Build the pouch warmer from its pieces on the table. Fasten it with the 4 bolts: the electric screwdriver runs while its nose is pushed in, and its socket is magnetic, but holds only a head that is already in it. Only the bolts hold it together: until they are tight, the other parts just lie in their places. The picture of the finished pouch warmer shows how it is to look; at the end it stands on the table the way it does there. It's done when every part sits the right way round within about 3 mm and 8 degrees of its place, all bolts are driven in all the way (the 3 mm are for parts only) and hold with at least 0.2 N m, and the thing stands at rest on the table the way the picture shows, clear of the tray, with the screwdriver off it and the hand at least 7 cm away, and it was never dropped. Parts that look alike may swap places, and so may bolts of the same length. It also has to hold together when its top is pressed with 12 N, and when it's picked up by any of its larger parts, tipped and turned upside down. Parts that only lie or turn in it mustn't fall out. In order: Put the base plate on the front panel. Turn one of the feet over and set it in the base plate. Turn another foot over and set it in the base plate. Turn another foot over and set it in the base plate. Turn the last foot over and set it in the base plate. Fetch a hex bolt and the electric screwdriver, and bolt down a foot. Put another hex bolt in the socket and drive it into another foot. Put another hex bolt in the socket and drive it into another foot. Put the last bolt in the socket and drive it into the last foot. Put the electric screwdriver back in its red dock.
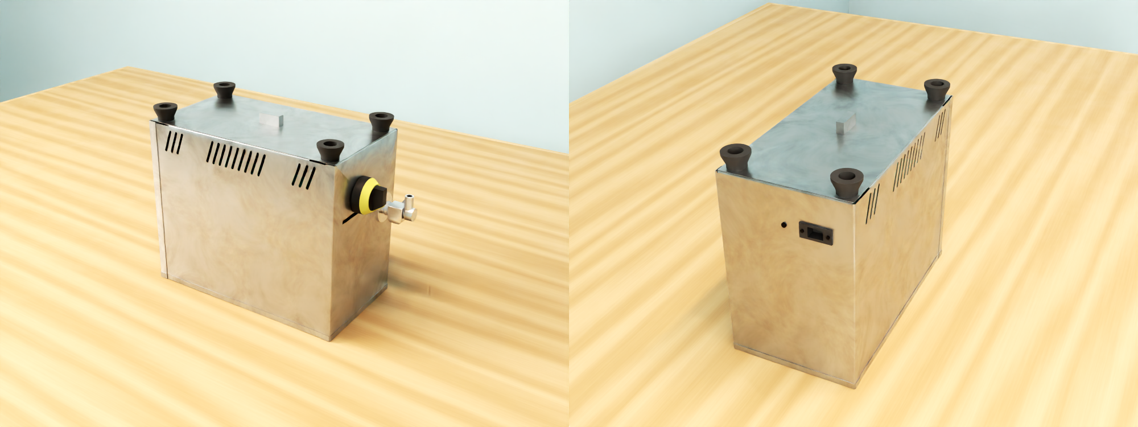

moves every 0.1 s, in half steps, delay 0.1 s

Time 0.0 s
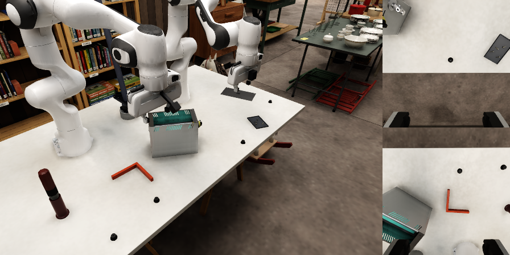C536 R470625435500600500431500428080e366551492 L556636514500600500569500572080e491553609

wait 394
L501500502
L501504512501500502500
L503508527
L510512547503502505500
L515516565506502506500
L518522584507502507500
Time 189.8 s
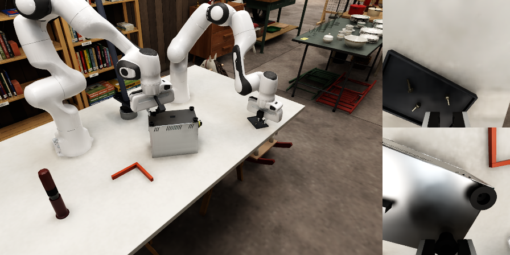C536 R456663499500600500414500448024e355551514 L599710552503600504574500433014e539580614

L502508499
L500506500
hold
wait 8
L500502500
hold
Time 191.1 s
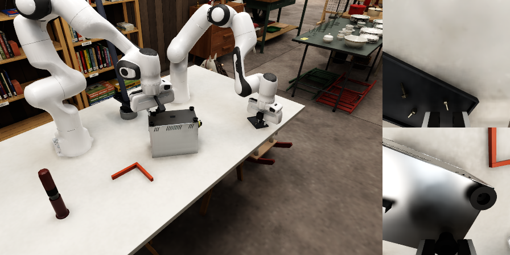C536 R456663499500600500414500448024e355551514 L599711552503600504573500432014e541582614

L500504500
hold
hold
L500502500
hold
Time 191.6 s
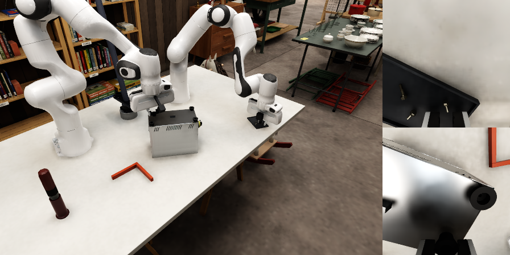C536 R456663499500600500414500448024e355551514 L599712552503600504573500432014e541582614

L500504500
L500502500
hold
L500502500
L500504500
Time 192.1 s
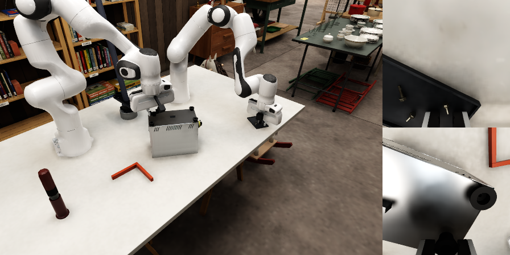C536 R456663499500600500414500448024e355551514 L599713552503600504573500432014e541583614

hold
hold
L500502500
L500504500
hold
hold
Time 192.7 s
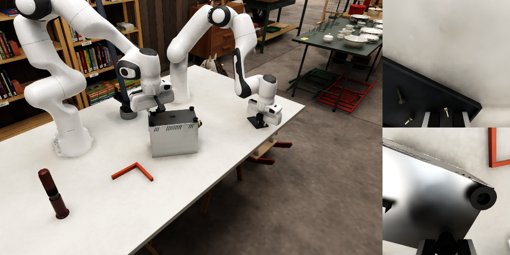C536 R456663499500600500414500448024e355551514 L599714552503600504573500432014e541583613

L500502500
hold
hold
hold
hold
hold
hold
L500504500
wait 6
Le488494472
hold
hold
L499504503
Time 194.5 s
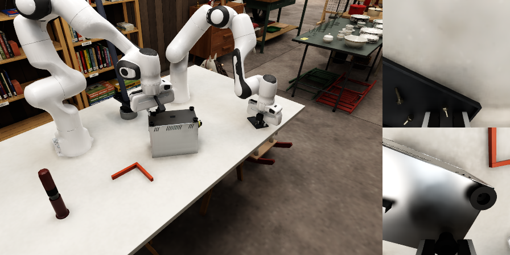C536 R456663499500600500415500448024e355551514 L599714552503600504573500432014e540582610

hold
L498504501500500500497
hold
hold
L500504500502500499497
hold
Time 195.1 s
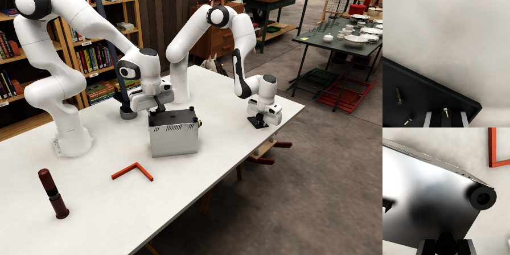C536 R456663499500600500414500448024e355551514 L599714552503600504573500432011e540582610

L500504500500500500497
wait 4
L500504500500500500508
hold
hold
hold
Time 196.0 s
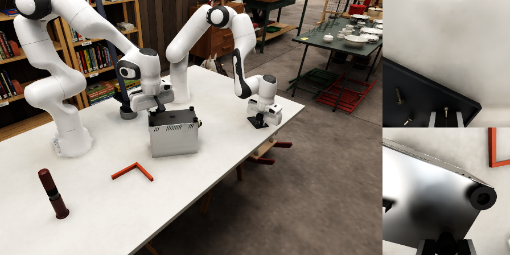C536 R456663499500600500414500448024e355551514 L599714552504600504573500432002e540582610

hold
hold
L498504501501500502508
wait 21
R498500504
R494500509
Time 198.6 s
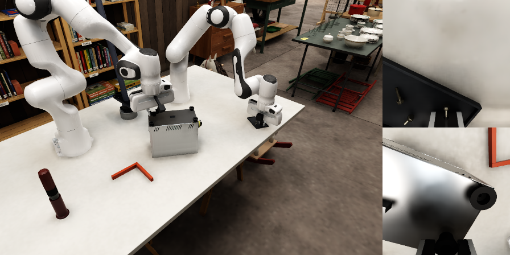C536 R456663499500600500414500448024e355551514 L599714552503600504573500432002e540582610

R488502518
R485504524
R483504528
R482502527
R485502520
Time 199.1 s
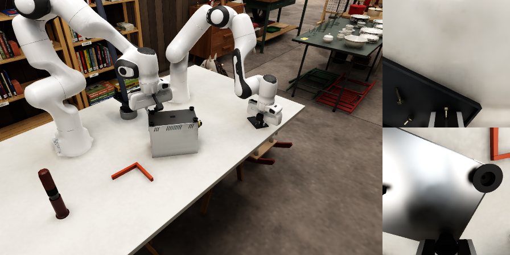C536 R453664504500600500414500448024e352551516 L599714552503600504573500432002e540582610

R490504514
R494506509
R498506504
R500506500
hold
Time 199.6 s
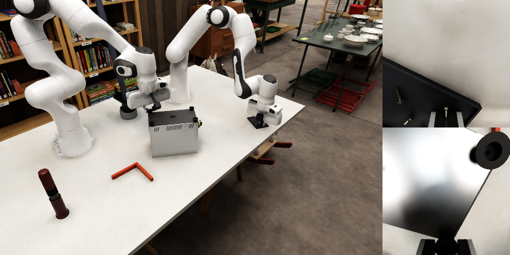C536 R450665507500600500414500448024e350552518 L599714552503600504573500432002e540582610

R500502500
hold
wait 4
R500502500
hold
hold
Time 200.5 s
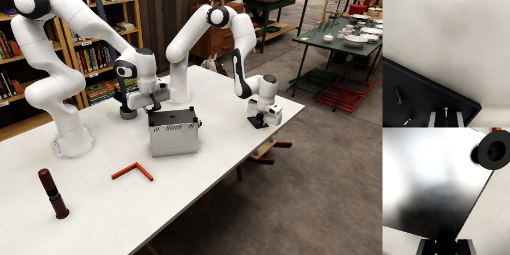C536 R450666507500600500414500448024e350552517 L599714552503600504573500432002e540582610

hold
R500502500
hold
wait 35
R500500500500500500514
L500498500
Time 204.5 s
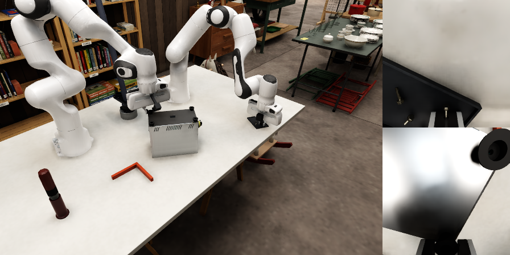C536 R450666507500600500414500448024e351551517 L599714552503600504573500432002e540582610

L500492500
R502496499 L498480497502492496500
R502488499 L495466496507482493500
R506476491500496500500 L484456491513468491500
R513468479500490500518 L478450488519454489500
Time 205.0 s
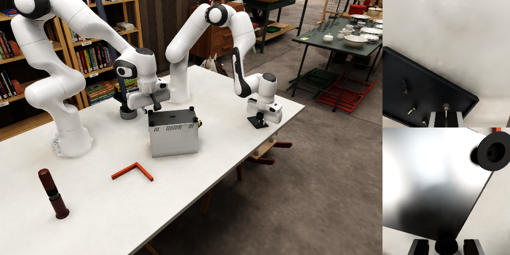C536 R450665507500600500414500448038e350552517 L598710551505600506577500437002e537579609

R514466457500482500500 L466450482524444489500
R512464436500476500500 L458452478527440489500
R501468420501472502500 L452454475530438491500
R492472409500470500500 L449456474533436495500
R481480404498468501500 L445458472532436500500
